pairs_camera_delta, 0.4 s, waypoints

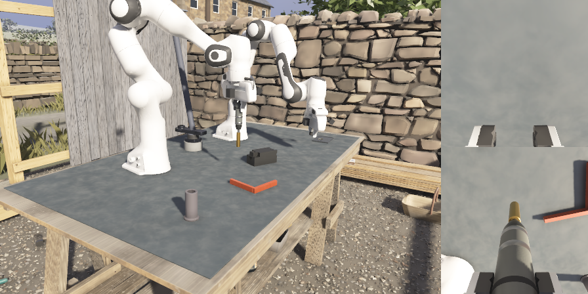R 75 -159 1363, 0 97 26, 49 22 -84, 31. L 475 -68 1715, -3 96 26, 13 26 -96, 28. Camera 490, 2 -96 -27

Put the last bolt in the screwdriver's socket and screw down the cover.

R: position x=+0 y=-1 z=+0 rotation rx=+0.2 ry=+0.0 rz=-0.1 grip=-31 | L: position x=+59 y=-6 z=+82 rotation rx=-0.2 ry=+6.9 rz=+1.9 grip=-12
